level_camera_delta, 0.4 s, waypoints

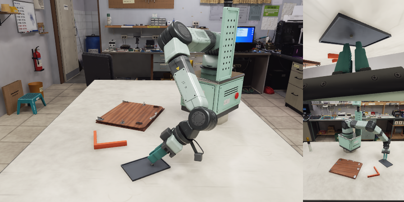R 10 447 694, -68 71 17, -23 0 -97, 12. Camera 487, 0 33 94, 100 -1 0

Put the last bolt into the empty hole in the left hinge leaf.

R501510501504505516500
